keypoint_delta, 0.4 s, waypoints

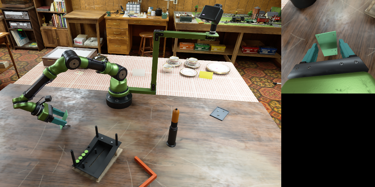R -403 702 812, 68 68 29, 40 0 -92, 70. Camera 1515, 1 55 84, 100 -2 0

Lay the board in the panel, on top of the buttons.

R501499500500502496496502504
